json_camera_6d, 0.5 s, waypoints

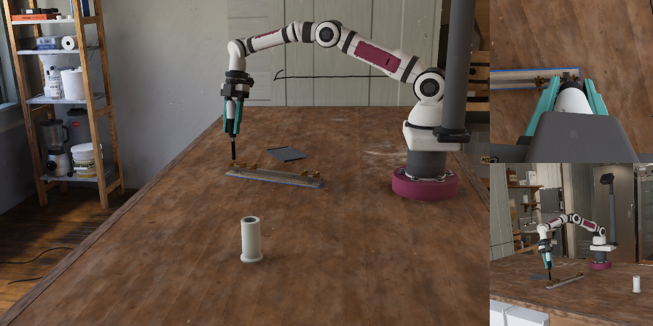R -42 -103 1519, -11 99 10, -81 -14 57, 30. Camera 516, -4 -95 -31
{"arm": {"position": [-0.042, -0.103, 1.519], "rotation": [-0.575, 0.023, -0.818, -0.811, -0.145, 0.566], "gripper": 0.030}}

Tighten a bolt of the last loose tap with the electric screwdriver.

{"arm": {"position": [-0.044, -0.102, 1.519], "rotation": [-0.575, 0.022, -0.818, -0.811, -0.144, 0.567], "gripper": 0.000}}
